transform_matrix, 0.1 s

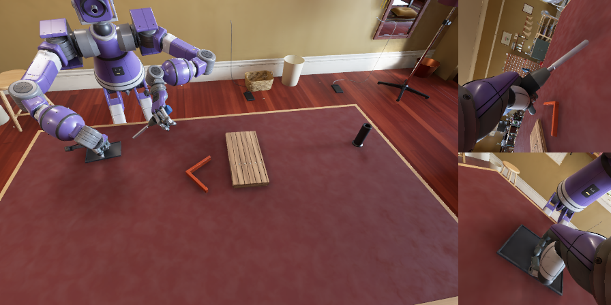R 478 -158 -2, 0 -1 -100, -100 6 0, 0, tips 18 37 106, 19 56 106, 6 43 73, -10 40 64. L 579 152 152, 53 36 -77, -79 54 -29, 0, tips 19 -68 114, 22 -74 125, 5 -42 121, -13 -61 121. Base. Camera 1361 67 789, -62 28 -73, 40 92 2
right matrix: -0.058 -0.998 0.001 0.478 -0.998 0.058 -0.006 -0.158 0.006 -0.002 -1.000 -0.002; gripper: 0.000; thumb: 0.018 0.037 0.106; index: 0.019 0.056 0.106; middle: 0.006 0.043 0.073; ring: -0.010 0.040 0.064
left matrix: -0.309 -0.793 0.525 0.579 -0.764 0.536 0.359 0.152 -0.566 -0.291 -0.771 0.152; gripper: 0.000; thumb: 0.019 -0.068 0.114; index: 0.022 -0.074 0.125; middle: 0.005 -0.042 0.121; ring: -0.013 -0.061 0.121
base: 0.000 0.000 0.000

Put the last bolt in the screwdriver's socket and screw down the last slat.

right matrix: -0.058 -0.998 0.000 0.472 -0.998 0.058 -0.005 -0.158 0.005 0.000 -1.000 -0.004; thumb: 0.017 0.037 0.106; index: 0.018 0.057 0.107; middle: 0.006 0.043 0.072
left matrix: -0.310 -0.793 0.524 0.579 -0.767 0.534 0.356 0.151 -0.562 -0.291 -0.774 0.153; thumb: 0.021 -0.088 0.099; index: 0.021 -0.063 0.123; middle: 0.005 -0.036 0.118
